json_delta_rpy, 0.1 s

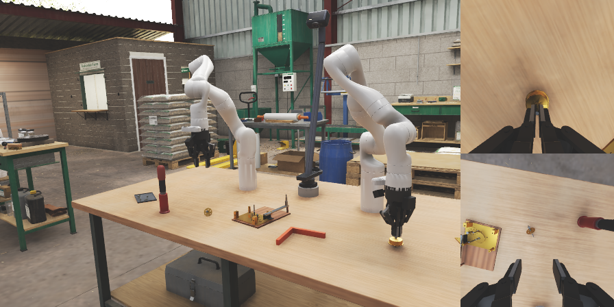R 478 -250 992, 0 0 -100, 16 -99 0, 49. L 385 517 824, 0 0 -100, -88 47 0, 5. Camera 1568 829 1297, -75 -63 -18, -64 77 -5

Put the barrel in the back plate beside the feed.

{"left": {"position": {"x": 0.7, "y": -1.9, "z": 9.5}, "rotation": {"roll": 0.0, "pitch": 0.2, "yaw": -1.0}, "grip": 0.00}}
